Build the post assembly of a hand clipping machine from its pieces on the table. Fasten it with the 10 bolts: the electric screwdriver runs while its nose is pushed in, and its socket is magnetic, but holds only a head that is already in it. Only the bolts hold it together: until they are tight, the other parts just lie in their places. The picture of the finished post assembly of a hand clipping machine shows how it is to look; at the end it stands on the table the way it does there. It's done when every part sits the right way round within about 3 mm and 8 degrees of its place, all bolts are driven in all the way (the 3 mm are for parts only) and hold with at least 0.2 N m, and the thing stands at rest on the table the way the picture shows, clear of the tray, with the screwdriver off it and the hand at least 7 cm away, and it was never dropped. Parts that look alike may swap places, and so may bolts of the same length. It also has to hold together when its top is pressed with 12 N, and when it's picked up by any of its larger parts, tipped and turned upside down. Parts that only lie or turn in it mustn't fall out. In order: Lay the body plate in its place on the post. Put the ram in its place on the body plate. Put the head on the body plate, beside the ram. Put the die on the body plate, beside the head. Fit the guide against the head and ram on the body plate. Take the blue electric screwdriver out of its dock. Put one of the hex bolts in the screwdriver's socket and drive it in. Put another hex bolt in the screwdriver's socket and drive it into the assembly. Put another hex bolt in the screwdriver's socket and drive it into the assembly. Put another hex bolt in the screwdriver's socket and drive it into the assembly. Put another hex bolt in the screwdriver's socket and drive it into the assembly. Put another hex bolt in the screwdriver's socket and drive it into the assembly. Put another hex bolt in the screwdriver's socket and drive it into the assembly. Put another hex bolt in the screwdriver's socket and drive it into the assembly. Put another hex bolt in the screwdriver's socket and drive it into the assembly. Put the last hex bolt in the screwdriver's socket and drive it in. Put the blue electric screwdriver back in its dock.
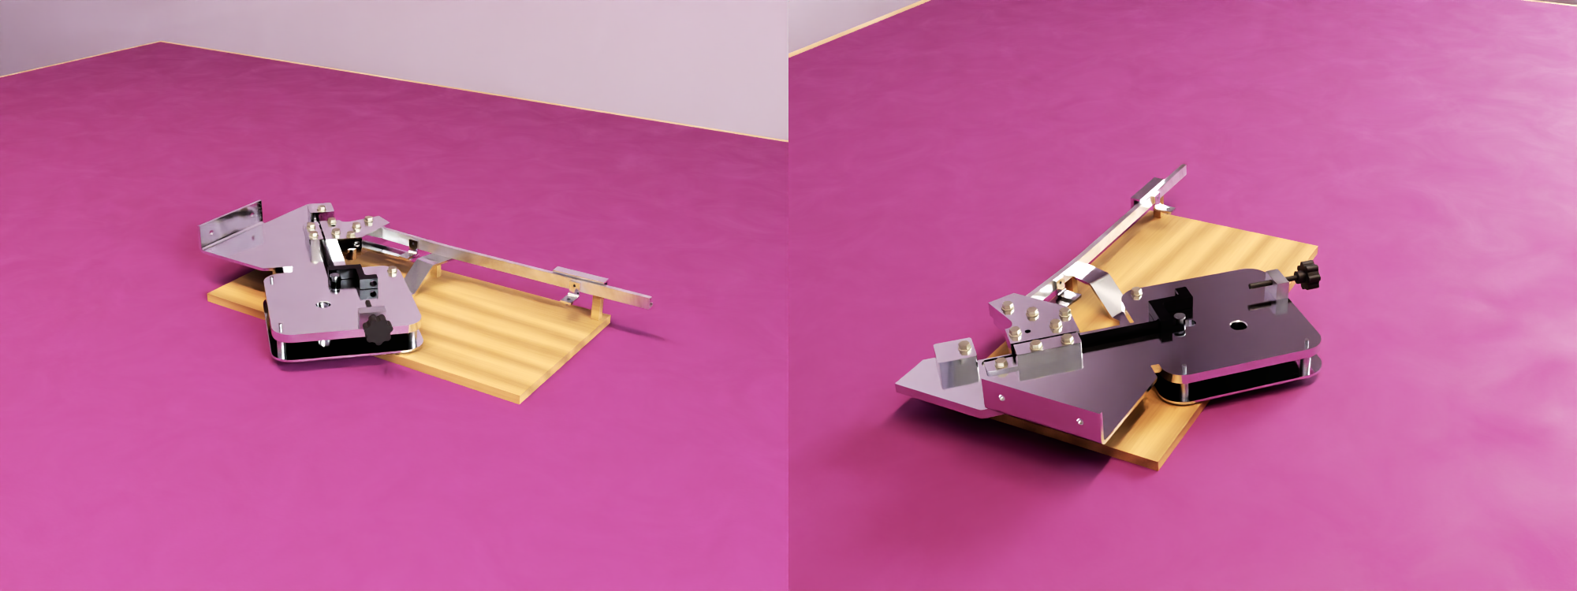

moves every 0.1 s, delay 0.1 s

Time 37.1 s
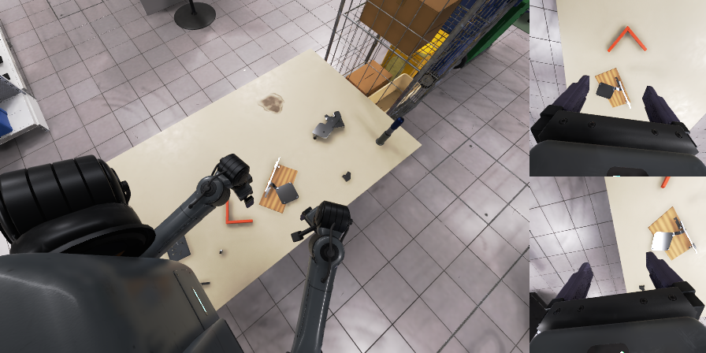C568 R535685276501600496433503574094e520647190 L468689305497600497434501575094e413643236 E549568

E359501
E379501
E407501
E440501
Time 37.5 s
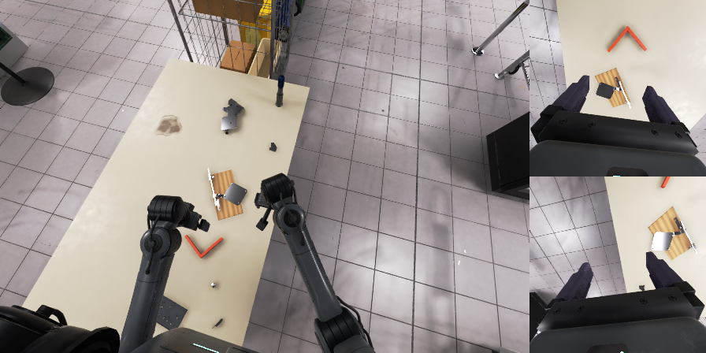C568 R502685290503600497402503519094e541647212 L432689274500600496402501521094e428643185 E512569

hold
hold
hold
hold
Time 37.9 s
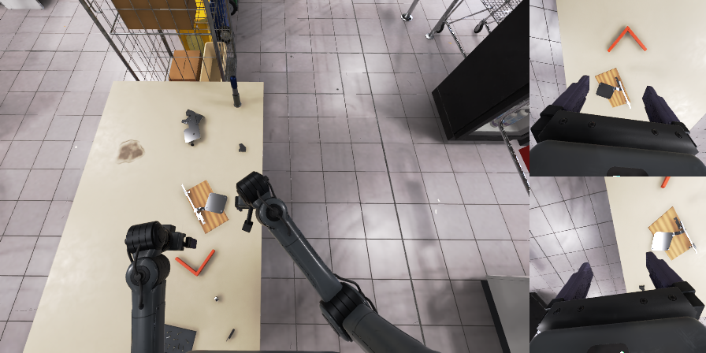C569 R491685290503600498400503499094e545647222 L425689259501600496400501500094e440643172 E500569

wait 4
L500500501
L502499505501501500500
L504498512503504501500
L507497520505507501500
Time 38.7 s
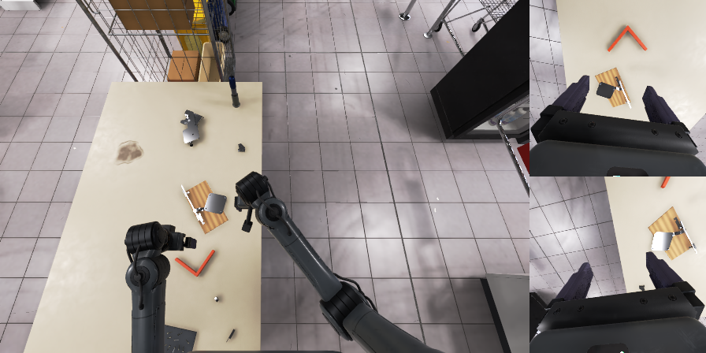C569 R490685290503600498400503499094e545647222 L425689260501600496400501501094e440643172 E500569

L510495528507509502500
L513493536509512502500
L517490542510514503500
L522487547512517504500
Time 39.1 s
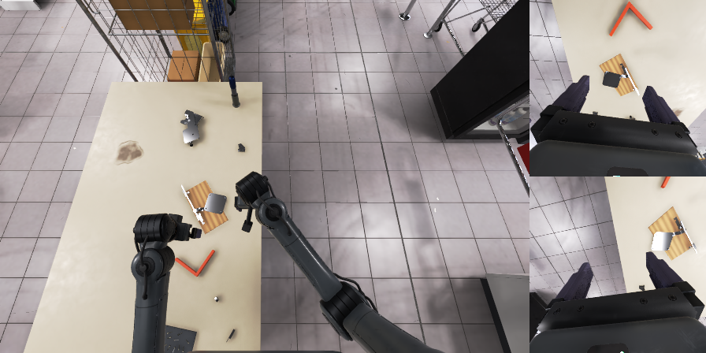C569 R490685290503600498400503499094e545647222 L429687272498600506401497514094e436645178 E500569

L524484550514519505500
L528482553515521505500
L532480553515523506500
L536478552516525508500
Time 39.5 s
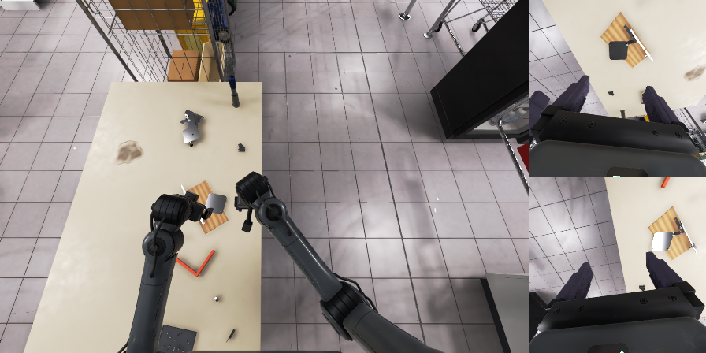C569 R490685290503600498400503499094e545647222 L439680294495596527409485540094e427648191 E500569

L537477549517526509500
L536479545516527510500
L536482541515528512500
L532486536515529513500
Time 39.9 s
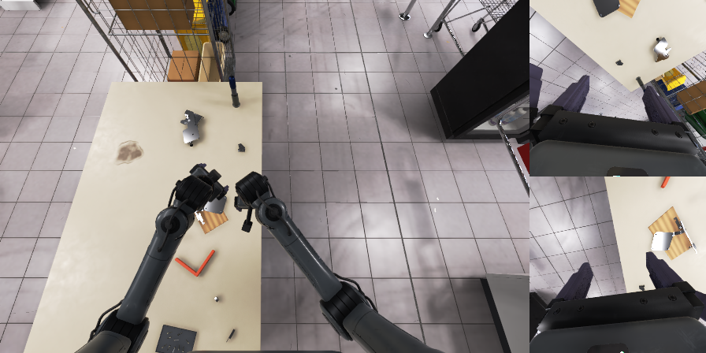C569 R490685290504600498400503499094e545647222 L454671316497587550434461564094e414647210 E500569

L526491531513528514500
L520497525511526513500e470476540
L512502522510524512500e466469539
L501507518507521511500e467466535
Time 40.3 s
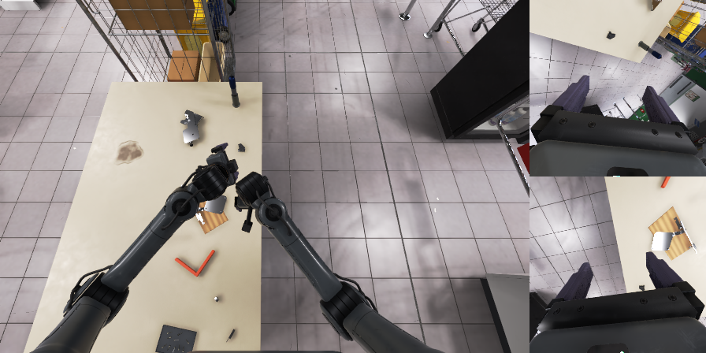C569 R491685290504600498400504499094e545647222 L466667330504575566474437574094e401638230 E500569

L498510512502515504500e470464532
L497512505497508494500e473464527
L497513497492504489500e477465523
L501515486488505490500e483466522
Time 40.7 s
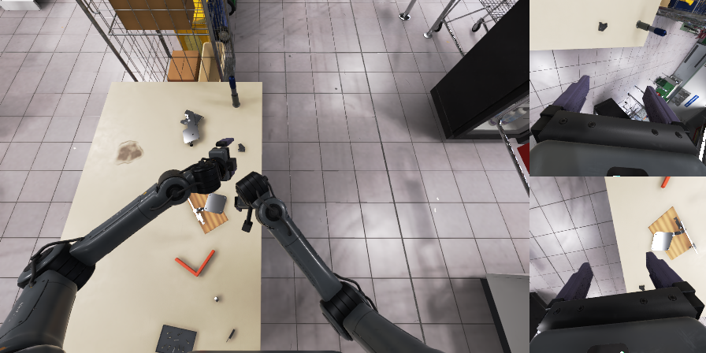C569 R491685290503600498400503499094e545647222 L466671336515573567494433574094e388622244 E500569

L504515477485507495500e489468523
L501515471484507499500e493469522
L493515469483505502500e494470520
L483515469483503504500e495471518
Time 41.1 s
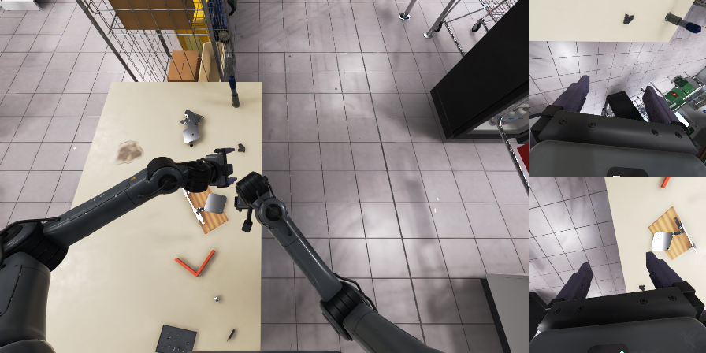C569 R491685290503600498400503499094e545647222 L466677328526583550496449586094e382609253 E500569

L475514471483500506500e495472515
L469511472483498507500e496473512
L465508474484496507500e495474510
L463506476485494508500e496476509
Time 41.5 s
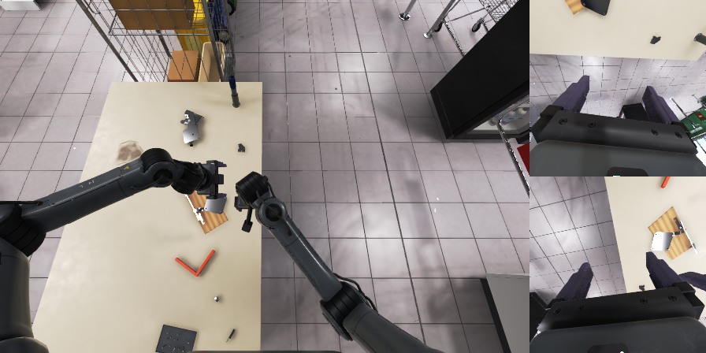C569 R491685290503600498400503499094e545647222 L456683315520594528499472596094e380596259 E500569

L464503478487494509500e497479507
L466500481489494508500e497481505
L468500482490493508500e498483504
L472498485492493507500
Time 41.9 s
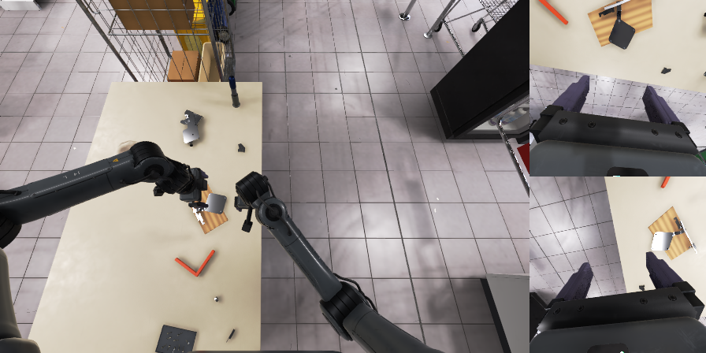C569 R491685290503600498400503499094e545647222 L440684306506599510492491599094e377586262 E500569

L478497489493495506500e499489503
L483499491495496504500
L489498495497497503500e500493502
L493499497
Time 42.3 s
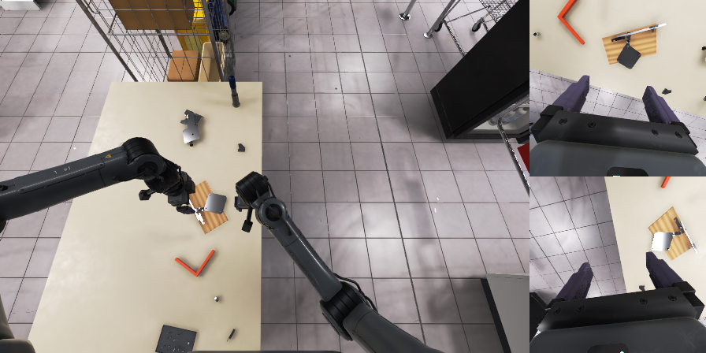C569 R491685290503600498400503499094e545647222 L430683300498600500484499599094e376582262 E500569

hold
hold
hold
hold
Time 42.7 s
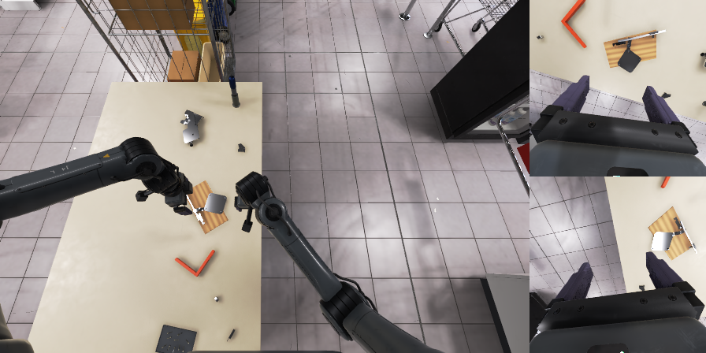C569 R490685290503600498400503499094e545647222 L428684300496600499483501598094e376581262 E500569

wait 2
R500499502501499500500
R499497508504497500500
R498494517509495499500
R496490526513492499500
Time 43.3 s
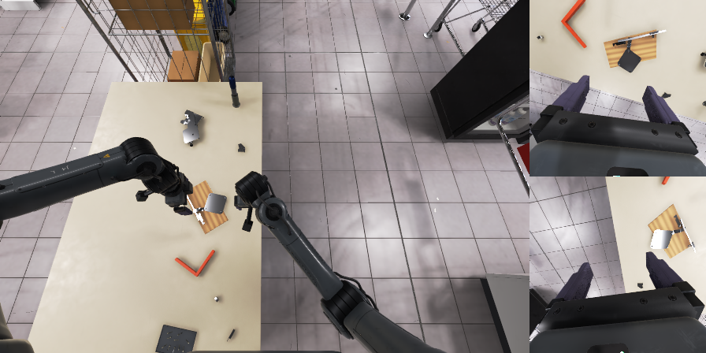C569 R490685292504600503400504496094e546646223 L428684300496600499483501598094e376581262 E500569

R494486532517488499500
R492483536520484498500
R491481537522481498500
R488479536523478498500
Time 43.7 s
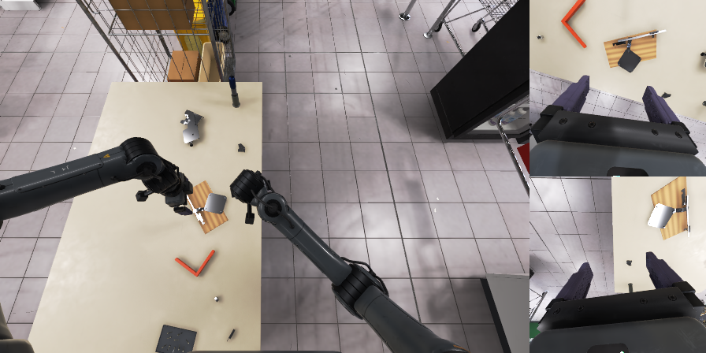C569 R488679307503595530403510477094e553645232 L428684300496600499483501598094e376581262 E500569

R487480531523474498500e533483536
R489484525521471497500
R495490518517470495500e539473537
R502498510512469493500e540468536
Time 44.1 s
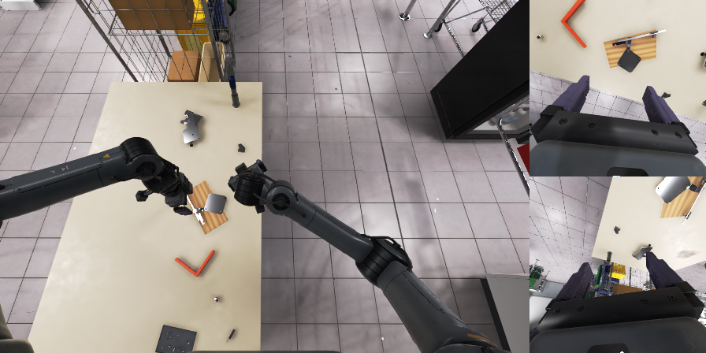C569 R483671320489581558420527447094e567637247 L428683300496600499483500598094e376581262 E500569

R514507503507469492500e542463532
R528515496502471490500e542460527
R543521492497474488500e541457522
R557524489492478486500e540456518
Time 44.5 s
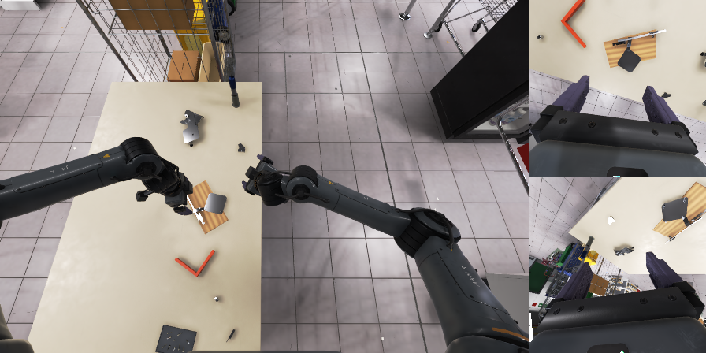C569 R492675321474578557454542422094e585621262 L428683300496600499483501598094e376581262 E500569

R569523485488483485500e538455513
R578520482486488485500e536456507
R582514480484492486500e533458502
R582509478483496487500e529461499
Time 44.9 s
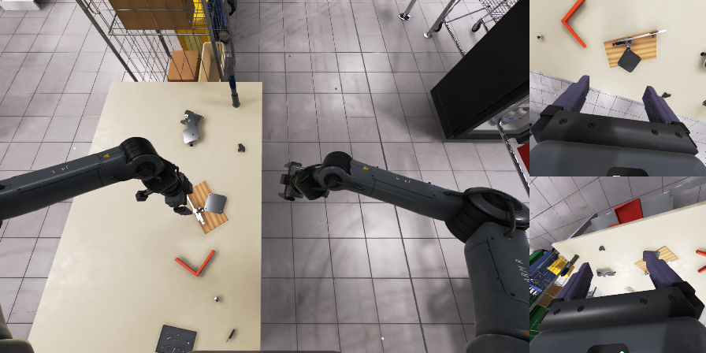C569 R523684316481591537483534408094e602602267 L428683300496600499483501598094e376581262 E500569

R576503477483499488500e525466496
R568499476484501490500e521471494
R558496477486503492500e517476493
R546495480489504494500e513482494
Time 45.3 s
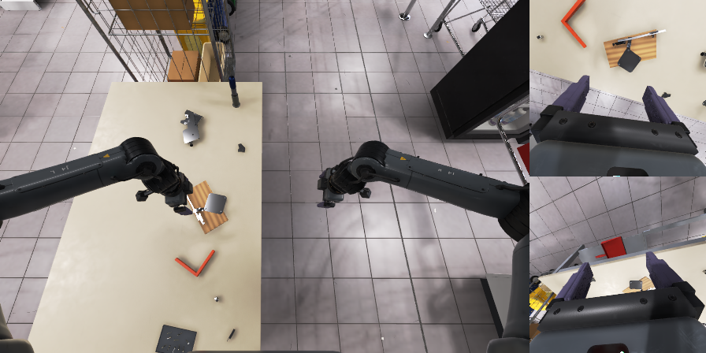C569 R554684306496599514488514402094e614587265 L428684300496600499483501598094e376581262 E500569

R533496484492503495500
R520497489494502497500e505492498
R509498495
R503500499499500499500
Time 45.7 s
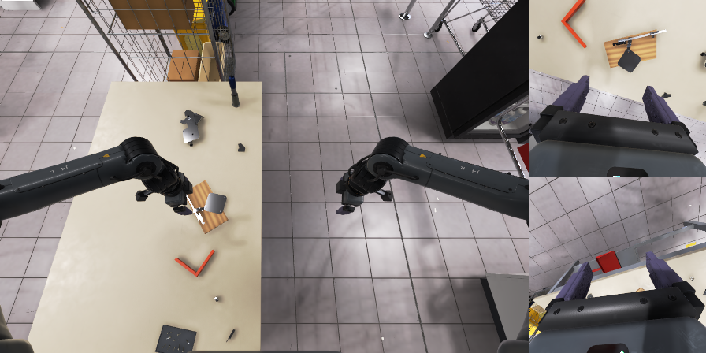C569 R567682300502600504484504401094e619581263 L428683300496600499483501598094e376581262 E500569

hold
hold
hold
hold
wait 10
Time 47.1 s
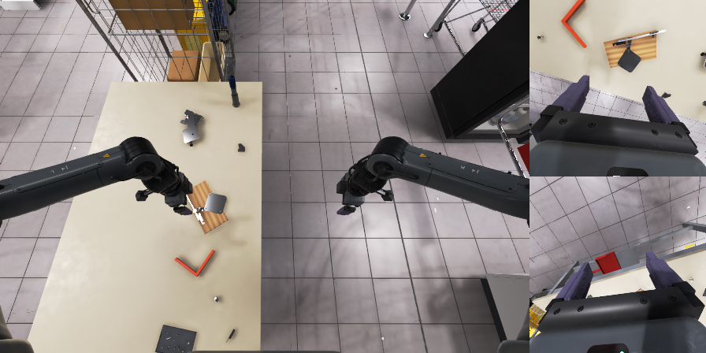C569 R567682300502600503484504401094e619581263 L428683300496600499483501598094e376581262 E500569

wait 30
B502501503
B506502509
B511504517
B516507525
B521509533
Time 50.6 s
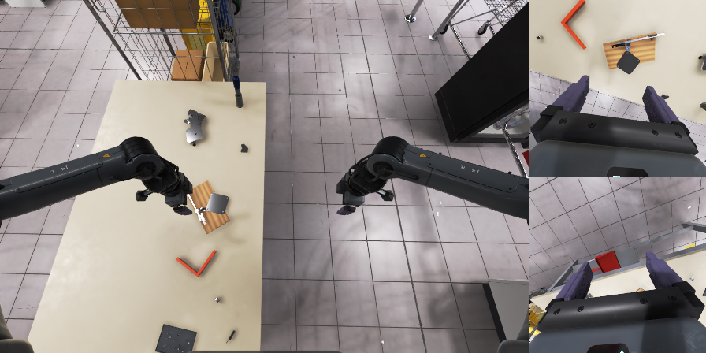C569 R567682300502600503484504401094e619580263 L428683300496600499483501598094e376581262 E500569

B526511541
B531513548
B535515554
B538517560
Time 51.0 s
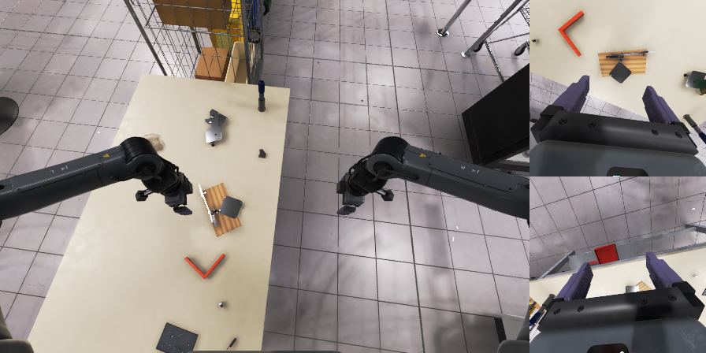C569 R567682300502600503484504401094e619580263 L428683300496600499483501598094e376581262 E500569

B541519565
B544521570
B546522574
B548522577
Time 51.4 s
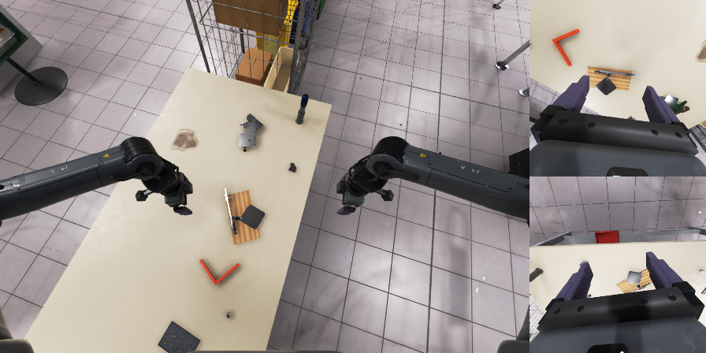C569 R567682300502600503484503401094e619581263 L428683300496600499483501598094e376581262 E500569

B550523579
B551524581
B551525582
B551524582
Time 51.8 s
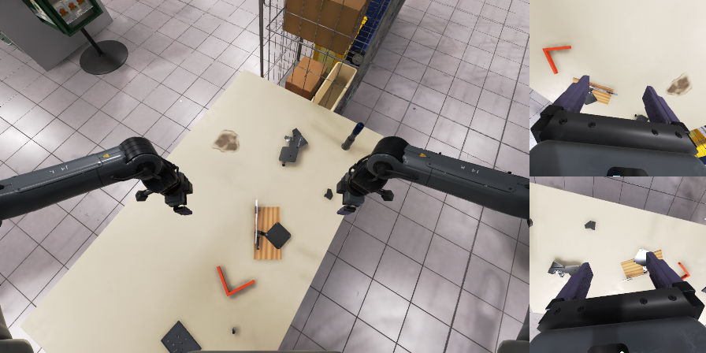C569 R567682300502600503484504401094e619581263 L428683300496600499483500598094e376581262 E500569

B550524580
B549523579
B548522576
R500500499 B546521573
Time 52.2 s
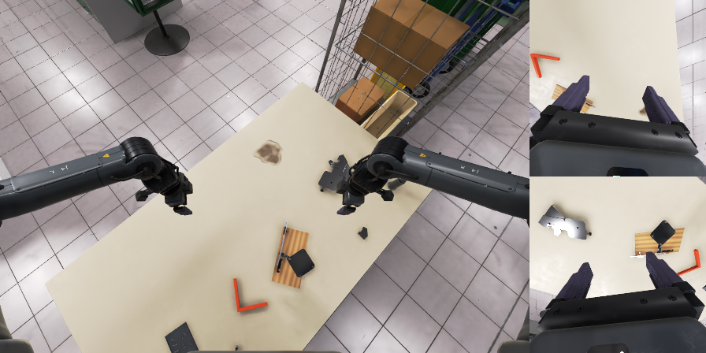C569 R567682300502600503484503401094e619581263 L428683300496600499483500598094e376581262 E500569

B543520569
B540519564
B537517558
B533514552
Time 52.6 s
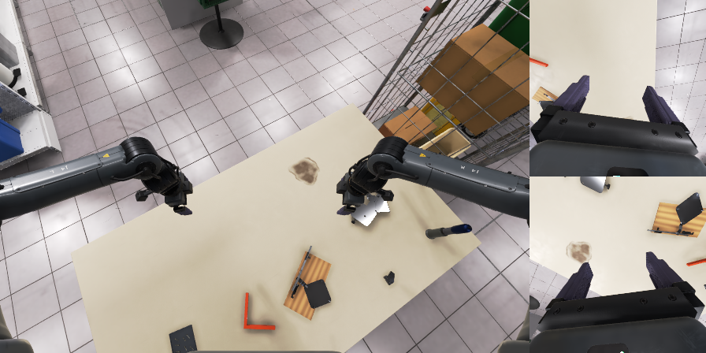C569 R567682300502600503484503401094e619581263 L428683300496600499483500598094e376581262 E500569

B529512546
B525511539
L500500499 B520509532
B515506524
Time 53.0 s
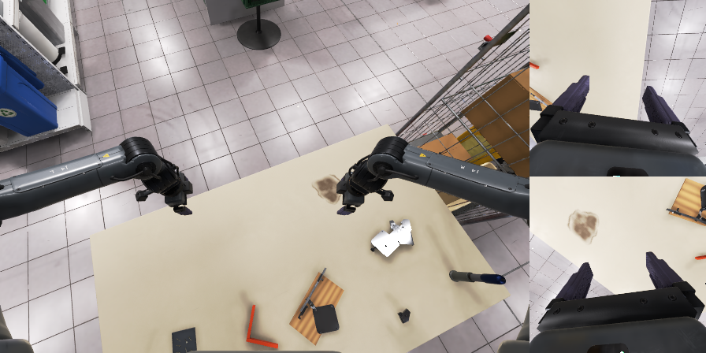C569 R567682300502600503484503401094e619581263 L428683300496600499483501598094e376581262 E500569

B510503515
B505502507
hold
hold
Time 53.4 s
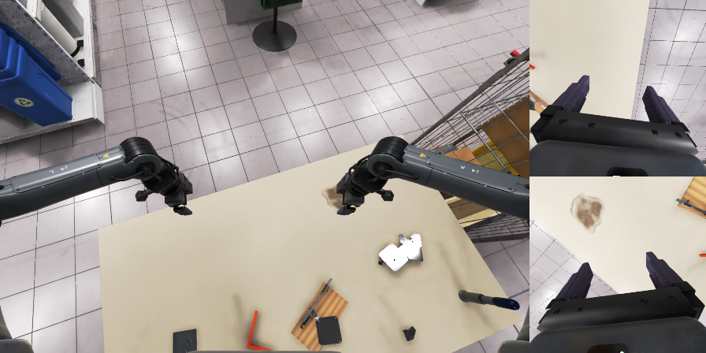C569 R567682300503600503484504401094e619581263 L428683300496600499483501598094e376581262 E500569

hold
hold
hold
hold
hold
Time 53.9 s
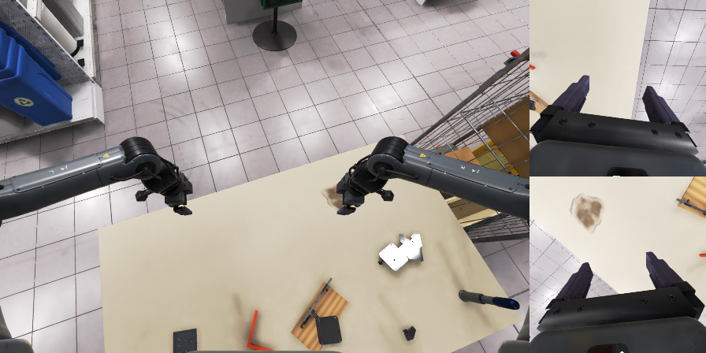C569 R567682300502600503484504401094e619580263 L428683300496600499483501598094e376581262 E500569

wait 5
R500501500 L500501500
R500505500 L500505500
R500511500e500511500 L500511500e500511500
R500516500e501518500 L500516499e499518500
R500520499e501521500 L500519499e499521500
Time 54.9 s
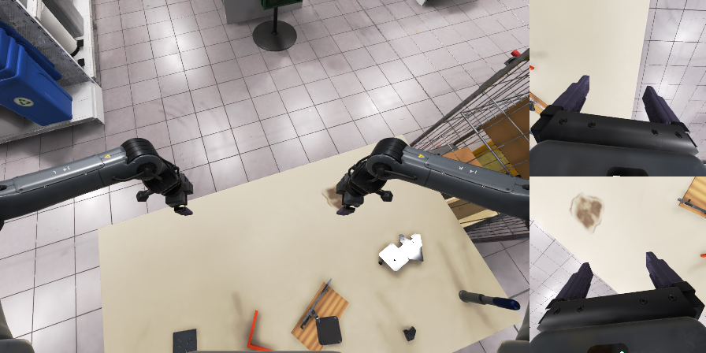C569 R567683300502600503484504401094e618581263 L428684300496600499483500598094e376581262 E500569

R500522500e501523500 L500522500e500523500
R500527500e500527500 L500527500e500528500
R500531499e500531500 L500531500e500531500
R500533500e501534500 L500533500e499533500
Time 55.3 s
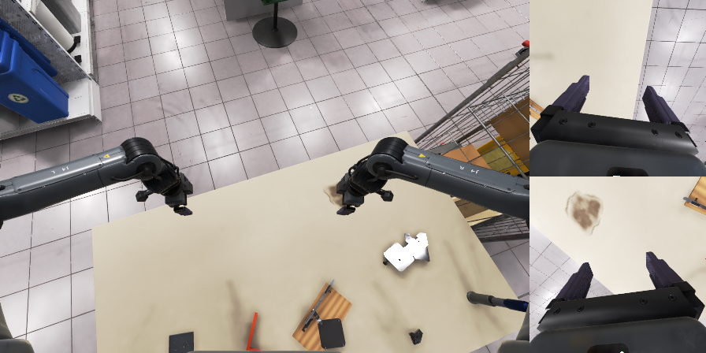C569 R567683300503600503484504401094e618581263 L428684300496600499483501598094e376582262 E500569

R500535500e501536501 L500535500e499536501
R500536500e502537502 L500536500e498537502
R500536500e503537503 L500536500e497537503
R500535500e504537504 L500536501e496538504
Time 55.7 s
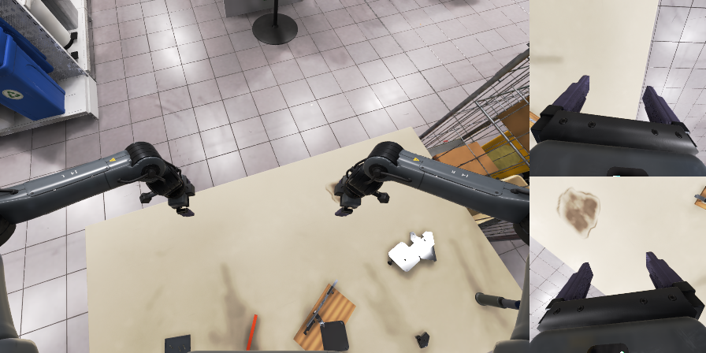C569 R567689300503600503484503401094e618586262 L428689300496600498483501598094e377587261 E500569

R500534500e505537505 L500534500e495537505
R500532500e506536506 L500532500e494535506
R499529500e507533507 L500530500e493533507
R500526500e508530508 L500526500e492530508
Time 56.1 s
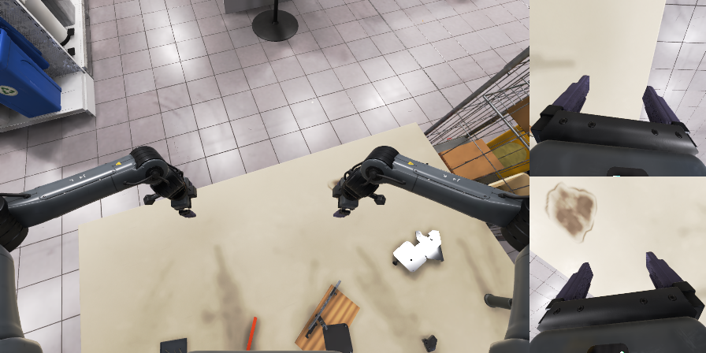C569 R567694300503600503484503401094e617591261 L428695300496600498483501599094e378591260 E500569

R500522501e508527508 L500521500e491527508
R500518500e509522509 L500517500e491522508
R500513500e508517509 L500513500e492517509
R501507500e508512508 L500508500e492512508
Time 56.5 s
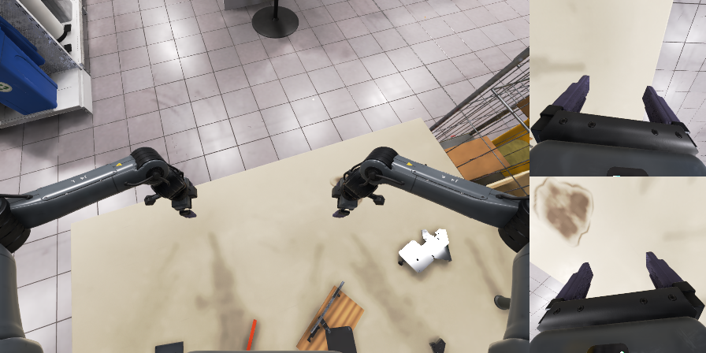C569 R567694300502600503484503401094e617591261 L428695300496600499483501599094e378591260 E500569

R500503500e507507507 Le493507507
Re505503506 Le495503506
R500500500
hold
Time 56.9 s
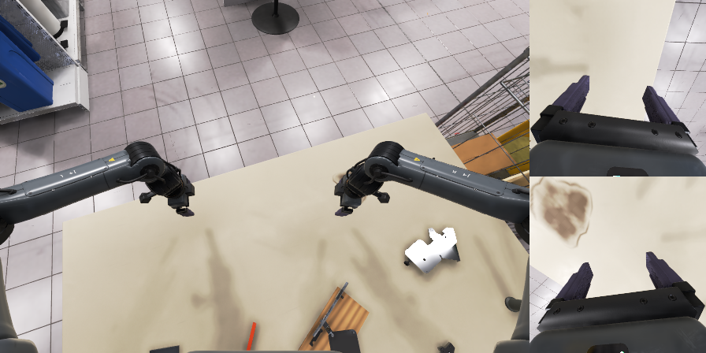C569 R567686300502600504484504401094e618584262 L428687300496600499483500598094e376584262 E500569

hold
hold
hold
hold
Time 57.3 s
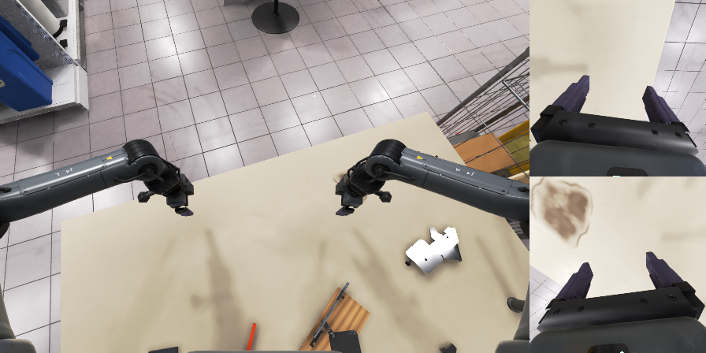C569 R567685300502600503484504401094e618583262 L428686300496600499483501598094e376584262 E500569

hold
R502500499
R507500497
R514501494500501499500
R525501489499502499500
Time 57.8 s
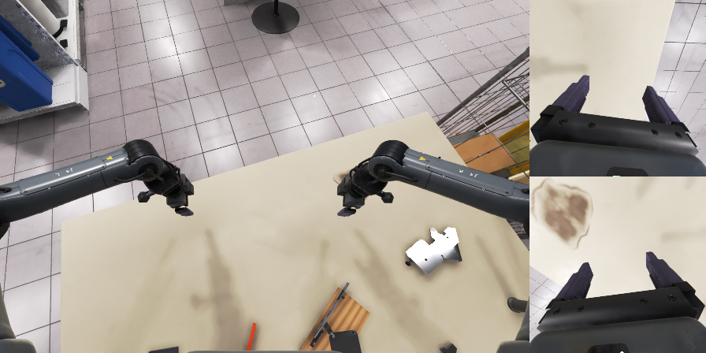C569 R569685299503600503484504401094e619583261 L428686300496600499483501598094e376584262 E500569

R534502485499503499500
R540502481499504499500
R543502480499504498500
R543502479500504498500
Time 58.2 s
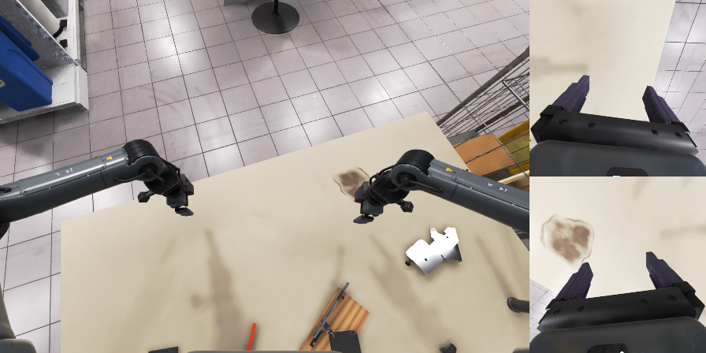C569 R584686292505600502479503402094e627581252 L428686300496600499483501598094e376584262 E500569

R543502479500504498500
R543503479499503499500
R542503481499503499500
R543503482499504498500
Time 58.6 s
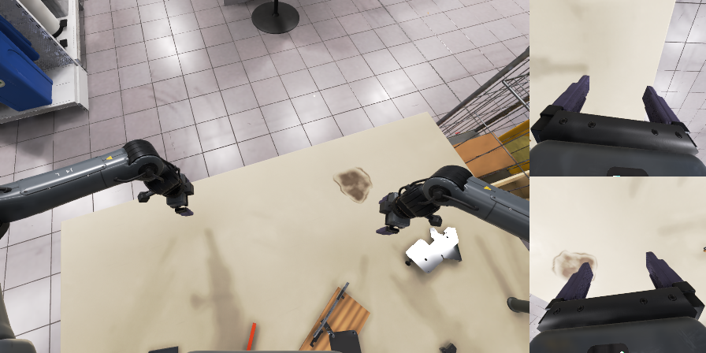C569 R603687283507600501474502403094e636578238 L428686300496600499483501598094e376584262 E500569

R544503483499504498500
R545502484500504498500
R545502484500504498500
R544502483499504498500
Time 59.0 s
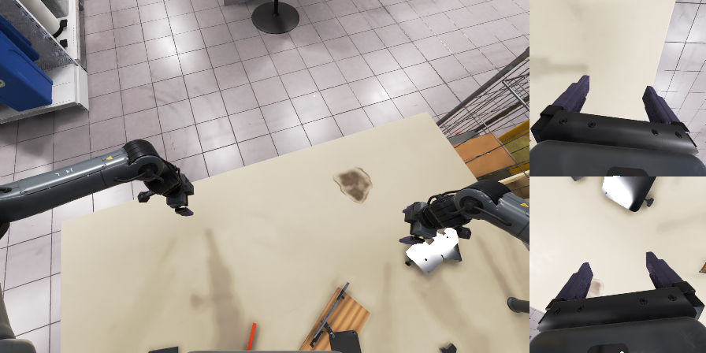C569 R623688276510599499468503405094e641575226 L428686300496600499483501598094e376584262 E500569

R543501483499503498500
R544502482500503498500
R544503479500504498500
R543503480500504498500
